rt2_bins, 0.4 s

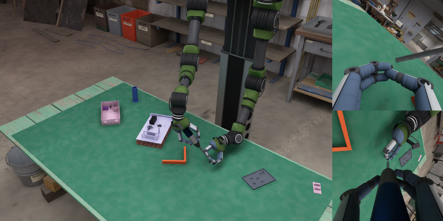R 595 182 195, -26 56 -78, -62 53 58, 26, tips 0 -22 144, 12 22 146, -12 21 146. L 546 260 62, 93 25 -28, 36 -79 49, 0, tips 0 3 128, 12 -3 130, -12 -4 130. Base. Camera 1633 965 1231, -61 -57 -55, -68 73 -1

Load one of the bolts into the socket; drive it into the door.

0 128 128 128 128 128 128 233 128 128 128 128 128 128 128 128 128 132 131 132 126 112 118 255 128 128 128 128 128 128 128 128 128 128 128 128
